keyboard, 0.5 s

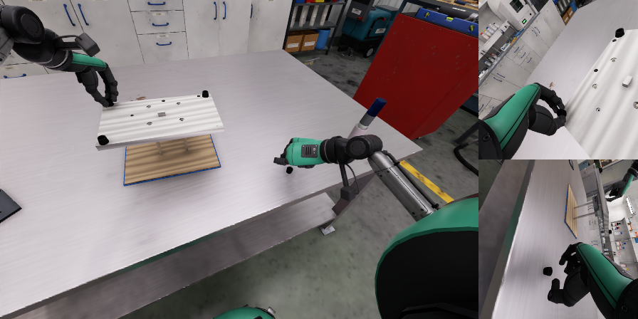R 191 462 407, 5 87 50, -99 0 11, 18, tips 17 24 106, 17 70 107, 6 44 74, -10 40 66, -22 39 60. L -323 316 472, 0 100 0, -10 0 -99, 10, tips 15 -36 123, 24 -61 125, 7 -61 125, -10 -43 56, -21 -42 51. Base. Head -24 39. Camera 492, 5 74 67, 100 -7 0

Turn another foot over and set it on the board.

R> x1 L> f5 w1 x10
